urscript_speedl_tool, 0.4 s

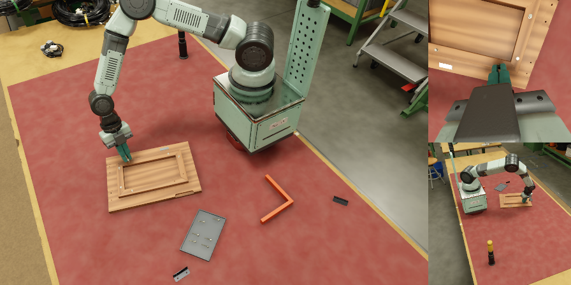R -324 885 701, 19 95 -24, -79 0 -62, 6. Camera 1690, -1 76 65, 100 1 0

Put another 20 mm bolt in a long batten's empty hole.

speedl(in_tool([-0.001, 0.000, 0.004, 0.00, 0.00, 0.00]), a=5)
rq_move(255)
